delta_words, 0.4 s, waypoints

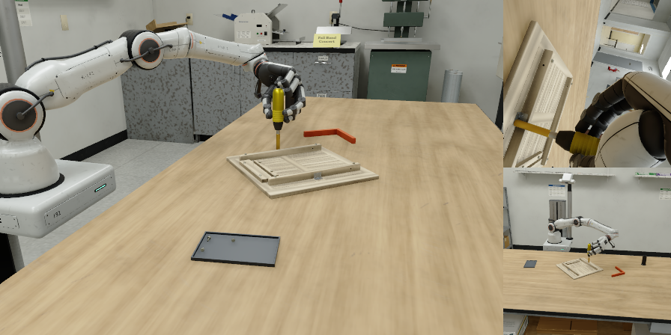R 75 274 1204, -23 46 -86, 96 -1 -26, 27, tips 21 42 176, 33 91 178, 9 90 178, -14 61 79, -31 60 72. Base. Camera 1167, 0 34 94, 100 1 0

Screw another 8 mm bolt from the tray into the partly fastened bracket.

R left 1 near 1 tipaway 9 tipright 2 close 15t501509498i500497499m500496499r500500500l501500500 B500500500
